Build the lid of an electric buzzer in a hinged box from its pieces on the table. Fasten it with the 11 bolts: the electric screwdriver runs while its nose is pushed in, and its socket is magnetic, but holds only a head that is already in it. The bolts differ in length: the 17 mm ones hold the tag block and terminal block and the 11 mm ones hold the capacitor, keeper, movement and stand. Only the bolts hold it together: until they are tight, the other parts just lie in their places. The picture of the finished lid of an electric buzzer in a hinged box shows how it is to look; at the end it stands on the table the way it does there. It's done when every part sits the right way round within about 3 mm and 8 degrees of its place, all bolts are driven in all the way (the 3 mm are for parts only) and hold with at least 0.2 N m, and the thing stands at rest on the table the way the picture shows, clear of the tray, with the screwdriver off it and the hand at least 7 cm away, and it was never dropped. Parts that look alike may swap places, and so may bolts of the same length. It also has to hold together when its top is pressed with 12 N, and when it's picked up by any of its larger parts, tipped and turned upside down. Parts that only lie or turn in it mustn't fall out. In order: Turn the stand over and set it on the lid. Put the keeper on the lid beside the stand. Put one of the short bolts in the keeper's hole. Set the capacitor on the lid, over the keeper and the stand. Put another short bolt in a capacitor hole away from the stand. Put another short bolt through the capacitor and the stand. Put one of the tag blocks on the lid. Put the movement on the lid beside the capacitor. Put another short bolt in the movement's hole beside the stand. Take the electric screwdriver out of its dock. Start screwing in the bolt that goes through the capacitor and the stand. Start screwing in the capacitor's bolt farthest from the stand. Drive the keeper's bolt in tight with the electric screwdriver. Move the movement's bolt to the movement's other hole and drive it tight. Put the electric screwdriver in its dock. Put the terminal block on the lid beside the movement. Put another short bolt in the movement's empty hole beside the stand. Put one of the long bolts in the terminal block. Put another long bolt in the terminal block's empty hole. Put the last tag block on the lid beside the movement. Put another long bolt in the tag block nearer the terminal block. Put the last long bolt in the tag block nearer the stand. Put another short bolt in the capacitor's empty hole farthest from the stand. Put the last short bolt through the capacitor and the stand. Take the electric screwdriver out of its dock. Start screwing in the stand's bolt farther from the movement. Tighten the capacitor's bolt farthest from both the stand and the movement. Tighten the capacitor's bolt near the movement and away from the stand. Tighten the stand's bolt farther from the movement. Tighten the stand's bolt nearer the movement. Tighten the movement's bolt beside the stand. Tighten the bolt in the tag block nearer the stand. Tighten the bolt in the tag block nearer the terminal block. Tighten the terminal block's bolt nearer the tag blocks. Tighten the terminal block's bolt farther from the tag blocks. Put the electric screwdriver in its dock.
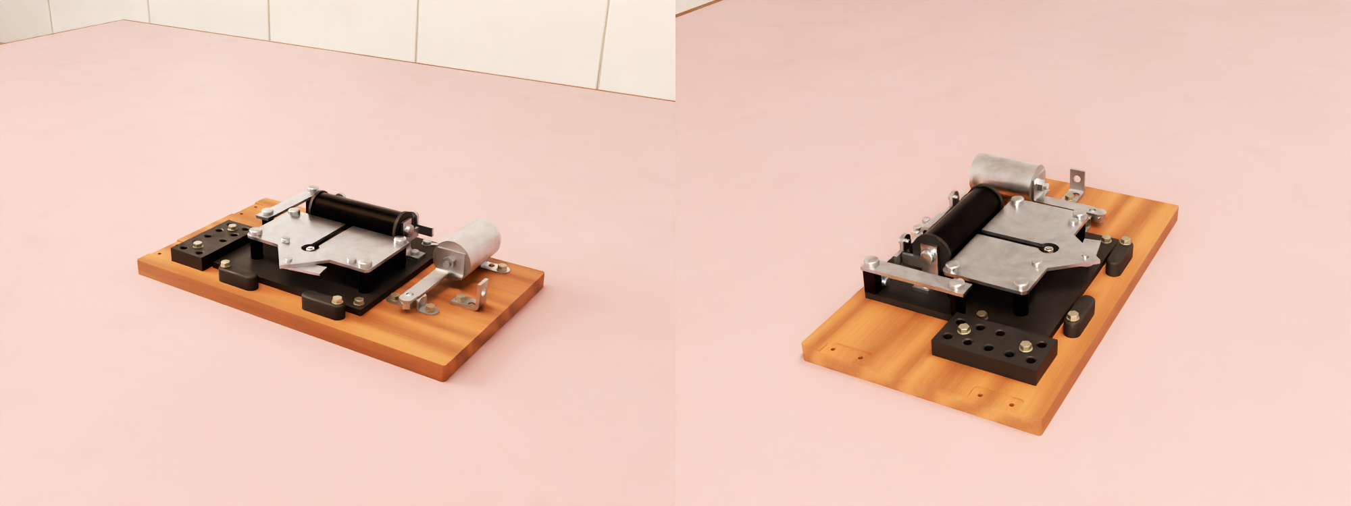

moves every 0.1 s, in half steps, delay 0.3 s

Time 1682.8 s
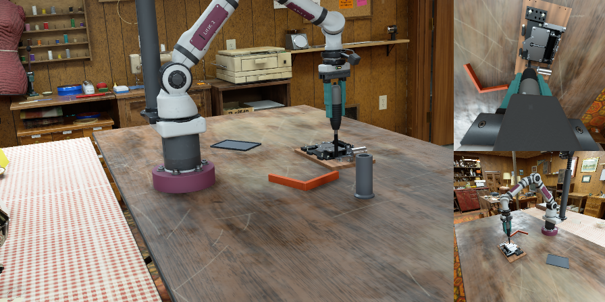C515 R573579631501600499591499541032

hold
hold
hold
hold
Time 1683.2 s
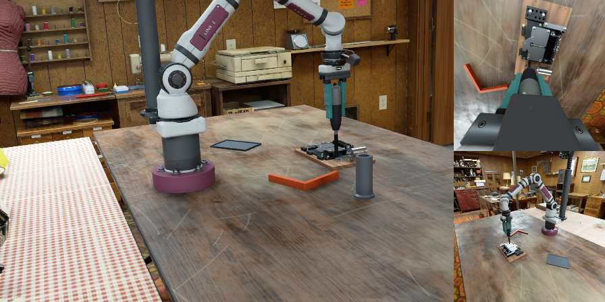C515 R573580631501600499591499542032

hold
hold
hold
R500506500
